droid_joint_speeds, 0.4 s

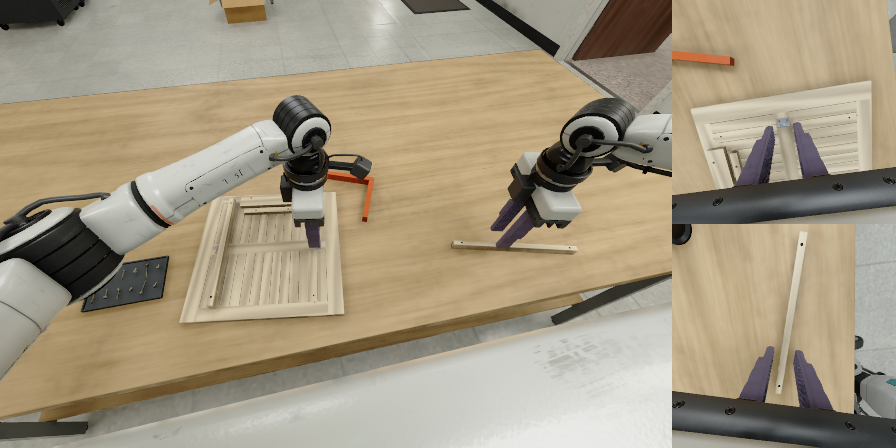R joints 76 81 -92 110 -98 76 -45, 376 -417 54, 0 -1 -100, -96 26 0, 31. L joints 66 3 -74 77 -117 98 -30, 457 -36 56, 0 0 -100, -99 16 0, 30. Torso joints 342. Base. Head -12 55. Camera 141 -15 540, 56 -12 -82, -21 -98 0

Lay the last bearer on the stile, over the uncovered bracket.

[-0.04, -0.01, -0.02, -0.03, 0.00, -0.06, -0.02, 0.77, 0.00, 0.00, 0.00, 0.00, 0.00, 0.00, 0.00, 0.77, -0.002, 0.000, 0.000, 0.000, 0.00, 0.00]
